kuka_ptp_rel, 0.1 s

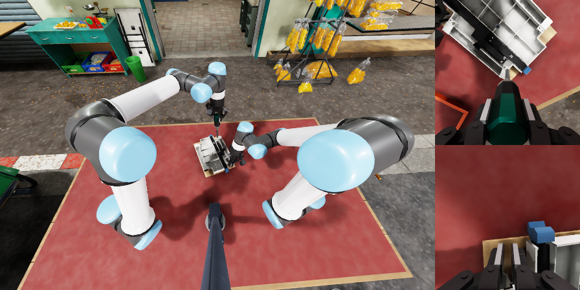R joints 20 5 137 133 75 0, 317 -121 34, -23 20 -95, -28 92 26, 9. L joints 33 22 78 99 90 3, 519 -42 241, -3 1 -100, 50 87 -1, 33. Camera -89 -5 852, 56 -4 -83, -6 -100 0

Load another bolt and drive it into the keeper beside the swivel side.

R: GRIP(9.8)
L: PTP_REL {A1 -0.01, A2 -0.05, A3 0.15, A4 0.10, A5 0.00, A6 -0.01}
L: GRIP(0.3)
